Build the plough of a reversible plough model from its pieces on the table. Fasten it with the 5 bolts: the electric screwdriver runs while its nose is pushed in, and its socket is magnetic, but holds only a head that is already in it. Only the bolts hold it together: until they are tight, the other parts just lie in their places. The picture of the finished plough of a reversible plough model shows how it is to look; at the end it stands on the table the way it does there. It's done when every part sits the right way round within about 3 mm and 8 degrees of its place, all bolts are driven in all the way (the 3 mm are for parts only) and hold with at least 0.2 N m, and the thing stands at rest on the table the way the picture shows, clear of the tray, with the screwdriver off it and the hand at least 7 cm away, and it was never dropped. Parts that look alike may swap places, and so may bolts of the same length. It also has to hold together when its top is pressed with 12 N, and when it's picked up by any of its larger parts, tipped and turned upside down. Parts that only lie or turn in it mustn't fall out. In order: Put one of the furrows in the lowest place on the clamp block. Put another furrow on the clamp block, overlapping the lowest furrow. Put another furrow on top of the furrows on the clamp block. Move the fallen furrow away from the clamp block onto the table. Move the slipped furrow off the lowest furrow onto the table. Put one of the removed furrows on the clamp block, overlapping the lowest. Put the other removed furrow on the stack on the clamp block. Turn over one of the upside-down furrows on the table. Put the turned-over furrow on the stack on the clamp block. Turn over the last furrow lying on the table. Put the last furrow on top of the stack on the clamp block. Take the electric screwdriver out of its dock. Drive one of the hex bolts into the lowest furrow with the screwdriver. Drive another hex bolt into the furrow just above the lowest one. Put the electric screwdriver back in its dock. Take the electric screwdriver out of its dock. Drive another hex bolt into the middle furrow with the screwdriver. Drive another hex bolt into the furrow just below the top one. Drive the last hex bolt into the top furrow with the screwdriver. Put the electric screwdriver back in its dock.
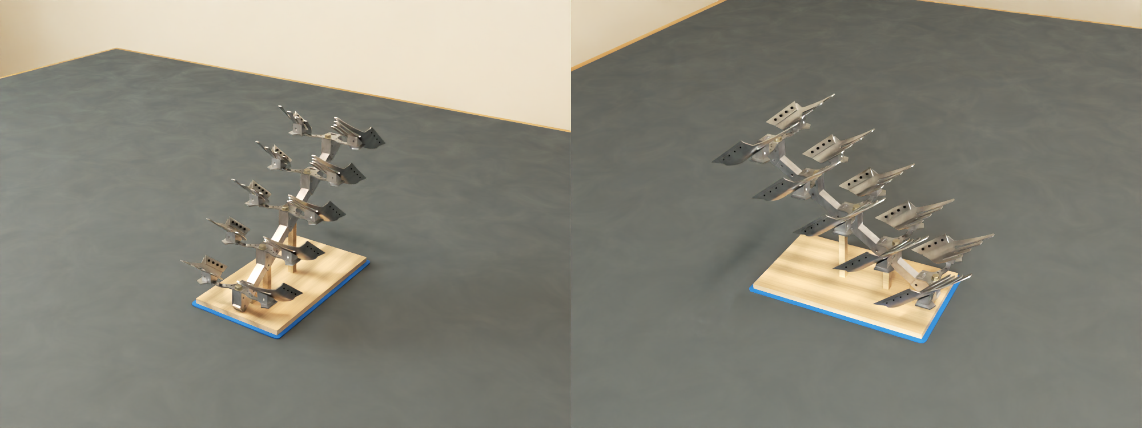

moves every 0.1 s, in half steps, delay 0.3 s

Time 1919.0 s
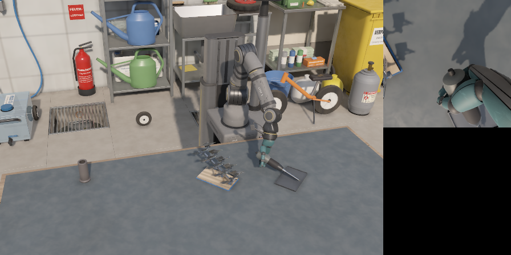C531 R578755599478549416511587548000t513532603i518545604m504540603e562659681

hold
hold
Rm500499499
hold
hold
hold
Rm500501501
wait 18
R500492500t500503499
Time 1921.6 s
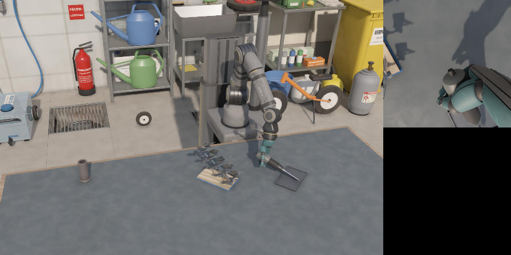C531 R578755599478549416511587548000t513532603i518545604m504541603e562659681

R500484500
R498474499501502498500i500496499
R494470500505508495500
R489470499507514490500t501502500
R487474497512522484500
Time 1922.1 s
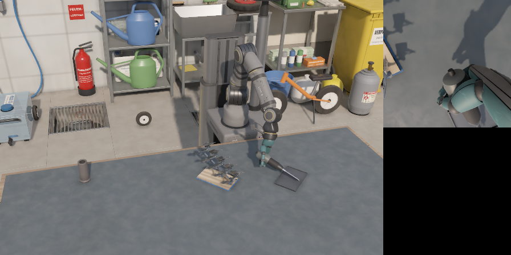C531 R578755600478549416510587548000t512532603i518545604m504541603e562659681

R484480496515530479500
R481486497516536477500
R479490498518538474500
R477492498518538474500
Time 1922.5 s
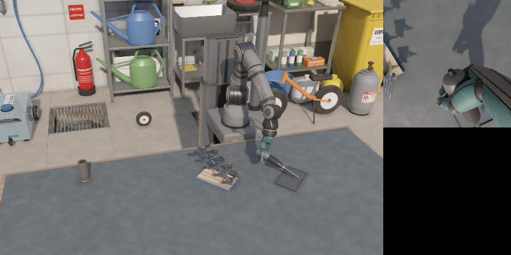C531 R577750600475553419517585550000t512531603i518545604m504541603e561659683

R474490497520538474500t501504499
R474488497520540474500
R474486497520540474500
R474484497518540474500
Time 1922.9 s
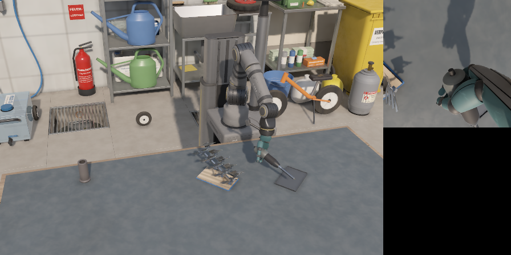C531 R574749600467563430537577552000t513531603i518545604m504541603e559659682

R476480494518540474500
R474478495518540474500
R474476495520540474500
R474476497520540474500
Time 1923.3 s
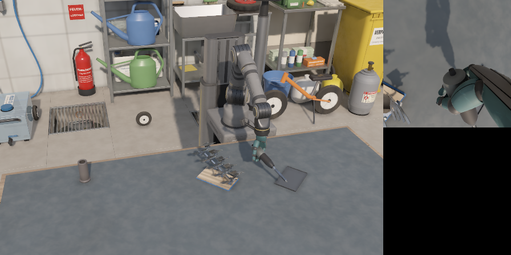C531 R570748600463575445558565549000t513531603i518545604m504541604e557660679

R476474496517538472500
R476472496518538474500
R474468495518540474500
R474466495518540474500
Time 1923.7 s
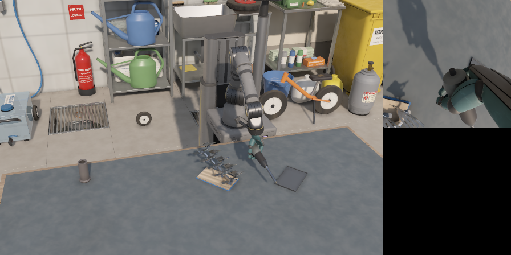C531 R566745600464585461576551540000t513531603i518545604m504541604e554661677

R472464497518540474500
R472462497518538474500
R470458496518540474500
R470458496520540474500
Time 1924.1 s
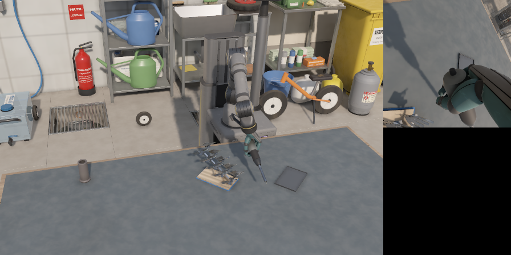C531 R562741600469593478590536526000t514531603i518545604m504541604e551662675

R470456496520540474500
R470454498518538474500
R470452498518538474500
R472450497518540474500
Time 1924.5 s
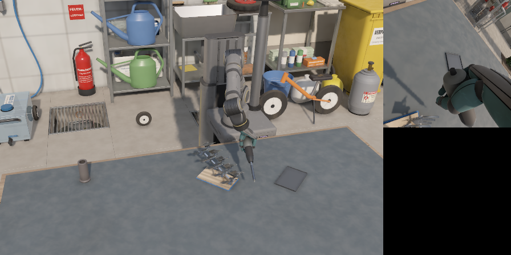C531 R558735600480598493597521508000t514531603i518545604m504541604e548664674

R472450497518540474500
R470450498518540474500t499504499
R468450498518540474500
R469448500518540474500
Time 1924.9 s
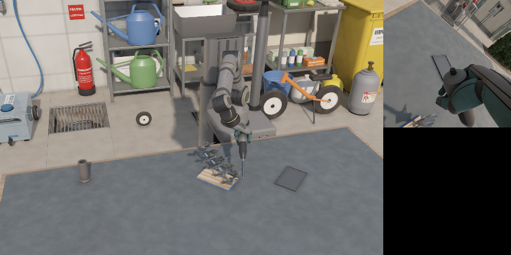C531 R554728600493600506599507489000t514531603i518545604m504541604e545665673

R471448500518540474500
R471448500518538474500i499497499
R471446500518538474500
R473446499518538476500
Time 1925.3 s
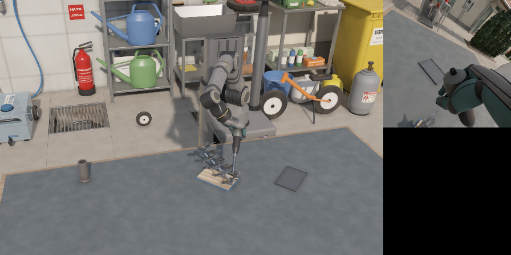C531 R550720600510598516594496467000t514531603i518545604m504541604e542665673

R473446499518540476500
R472446497518540476500
R472446497520540474500
R472446497518540474500t499504499
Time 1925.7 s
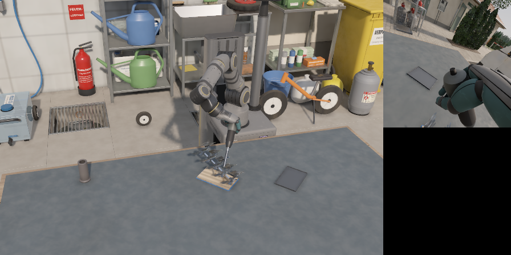C531 R546712601527594522584488447000t514531603i518545604m504541604e540666674

R471446500518540474500
R469448500518540474500
R469448502518538474500t499504499
R469448502518538474500
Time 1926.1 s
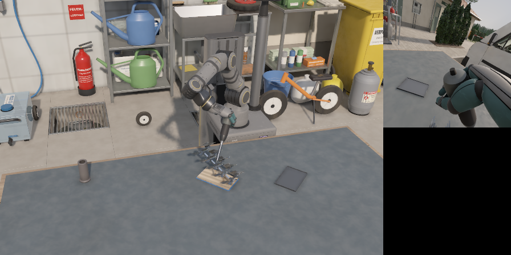C531 R543703600545586524568484429000t514531603i517545604m504541604e538665675

R469450502518538476500
R469450502518540476500
R469452502518540476500
R472452504518540474500
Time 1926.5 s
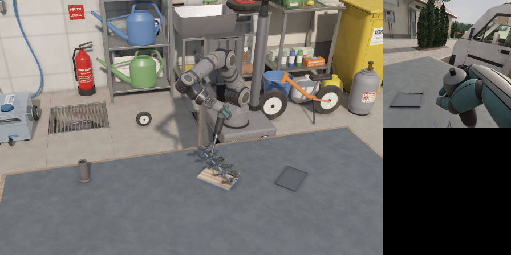C531 R539695600561576520549484414000t513531603i517545604m504541604e537664678

R474454503518540474500
R474458503518540476500
R474460503518540476500
R474462503518540476500
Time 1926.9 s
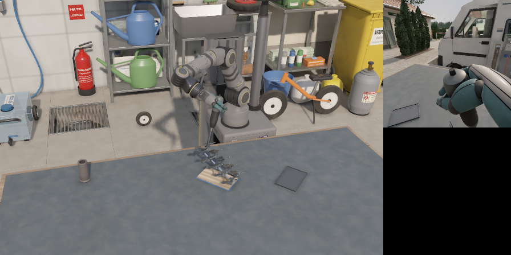C531 R534687601574565513527488405000t513531603i517545604m504541604e538663681

R474464503518540476500
R476466503518538476500
R478474504517536479500
R480484503516534481500
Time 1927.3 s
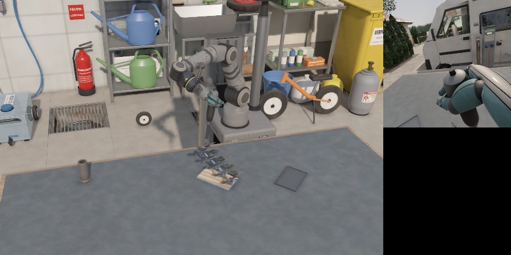C531 R531680601584554502504496400000t512531603i517545604m504541604e540661685

R482506503512528484500
R485526500509520489500
R492544500507512494500
R496550499503506497500
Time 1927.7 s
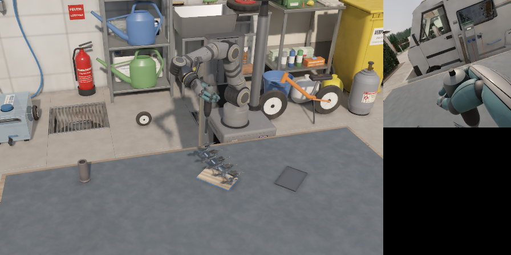C531 R527675601589543488484506401000t512531603i517545604m504541604e543659689

R498544501
R500532500
R500518500
hold
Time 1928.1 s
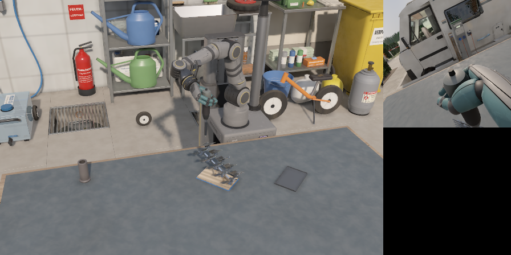C531 R525680601590539482476512404000t512531603i517545604m504541604e545658690

hold
hold
Rt501503499
hold
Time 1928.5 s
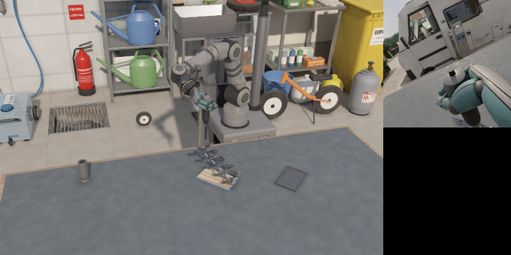C531 R525685601590538482476512404000t512531603i517545604m504541604e544658690

hold
Ri500496499
Rt502503500
hold
hold
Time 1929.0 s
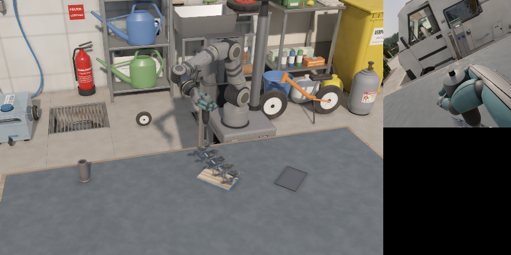C531 R525685601590539482476512404000t512531603i517545604m504541604e544658690

Rt501504499
hold
hold
hold
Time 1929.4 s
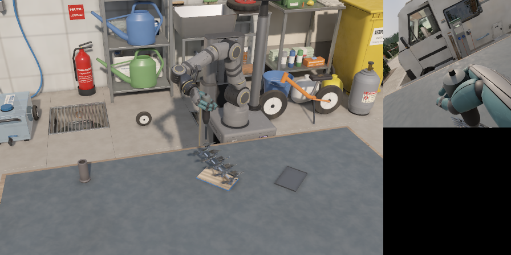C531 R525685601590539482476512404000t513530604i518545604m504541604e544658690

hold
hold
hold
hold
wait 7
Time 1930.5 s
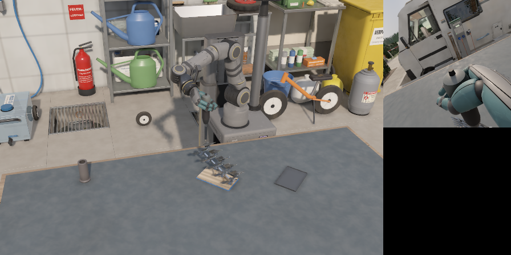C531 R525685601590539482476512404000t513531603i518545604m504541604e544658690

hold
hold
hold
hold
hold
hold
hold
Rt501504499
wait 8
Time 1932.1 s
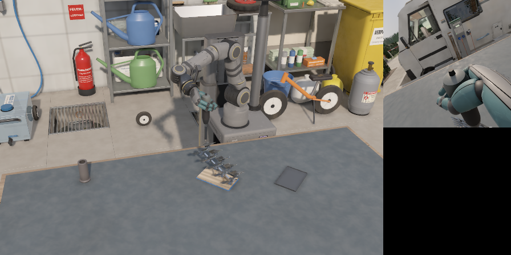C531 R525685601590539482476512404000t513531603i518545604m504541604e544658690

hold
hold
hold
hold
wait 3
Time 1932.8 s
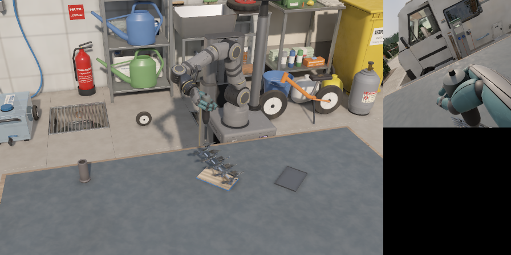C531 R525685601590539482476512404000t513531603i518545604m504541604e544658690

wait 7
Ri499495498
hold
hold
hold
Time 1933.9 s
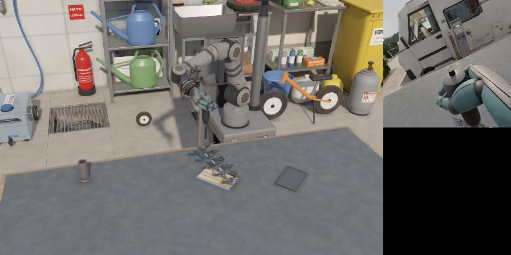C531 R525685601590539482476512404000t513531603i518545604m504541604e544658690

Ri500497499
hold
hold
hold
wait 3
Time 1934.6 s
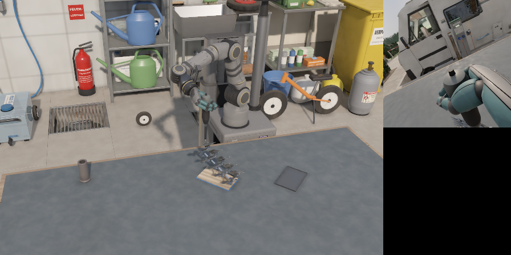C531 R525685601590539482476512404000t513531603i517544604m504541604e544658690

hold
hold
hold
hold
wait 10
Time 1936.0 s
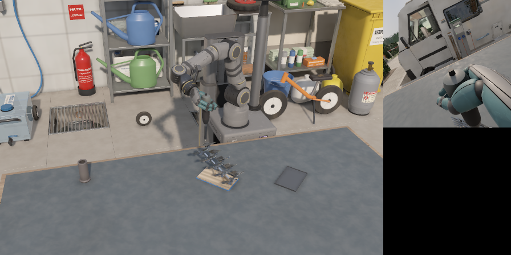C531 R525685601590539482476512404000t513531603i517544604m504541604e544658690

hold
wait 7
Rt500503499
hold
hold
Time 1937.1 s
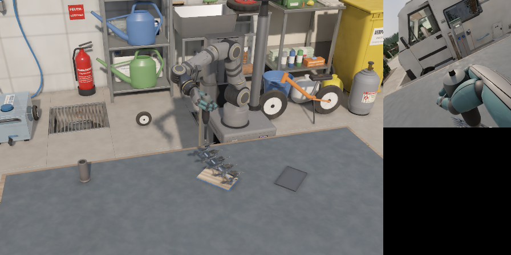C531 R525685601590539482476512404000t513531603i517544604m504541604e544658690

hold
Rt501503500
hold
hold
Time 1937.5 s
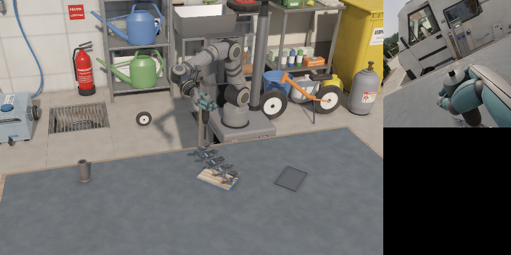C531 R525685601590539482476512404000t512531603i517544604m504541604e544658690

Rt501504499
hold
hold
hold
